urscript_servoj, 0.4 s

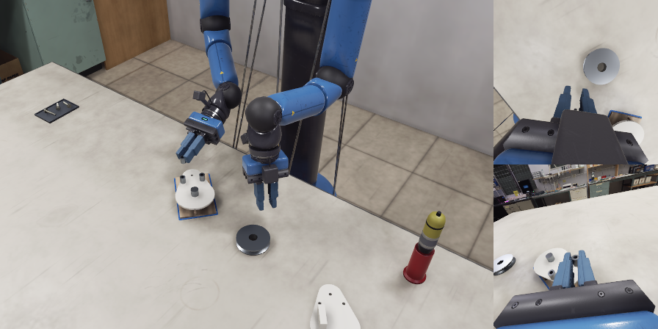R joints -46 -16 99 -72 -40 -99, 463 -14 80, 95 10 -29, 11 -99 0, 14. L joints -1 1 107 -9 -101 52, 461 243 62, 12 16 -98, 80 -61 0, 21. Torso joints 677. Base. Camera 1096 659 818, -61 -46 -65, -60 80 0
servoj([-0.8082, -0.2788, 1.7247, -1.2600, -0.6983, -1.7310]) # right
rq_move(218) # right
servoj([-0.0198, 0.0091, 1.8728, -0.1596, -1.7580, 0.8989]) # left
rq_move(199) # left
set_torso([0.677])
set_base([0.000, 0.000, 0.0000])

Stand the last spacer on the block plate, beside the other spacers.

servoj([-0.7751, -0.2749, 1.6296, -1.5130, -0.5028, -1.5130]) # right
rq_move(254) # right
set_base([0.000, 0.000, -0.0001])
